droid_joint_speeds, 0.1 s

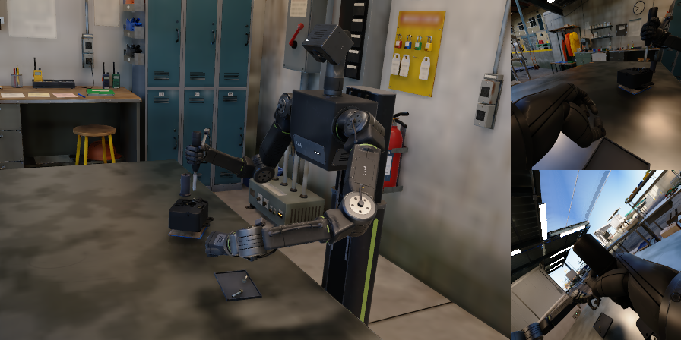R joints 4 25 4 110 113 -61 17, 445 -138 273, -25 96 7, 96 24 17, 0, tips 30 52 87, 16 29 62, 4 28 62, -7 24 59, -18 23 58. L joints 37 44 -38 68 117 -70 -41, 521 215 93, -33 -59 -74, -71 67 -22, 1, tips 14 -30 90, 16 -49 92, 5 -37 62, -8 -34 55, -18 -33 50. Torso joints 715. Base. Camera 1021 1375 699, -43 -86 -28, -90 43 6

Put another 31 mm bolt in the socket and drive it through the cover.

[0.00, 0.00, 0.00, 0.00, 0.00, 0.00, 0.00, 1.00, 0.000, 0.000, 0.000, 0.000, 0.000, 0.000, 0.000, 0.000, 0.000, 0.000, 0.000, 0.000, 0.000, 0.000, 0.000, 0.04, 0.16, -0.10, 0.17, -0.34, -0.01, -0.32, 0.99, 0.000, 0.000, 0.000, 0.000, 0.000, 0.000, 0.000, 0.000, 0.000, 0.000, 0.000, 0.000, 0.000, 0.000, 0.000, 0.000, 0.000, 0.000, 0.00]
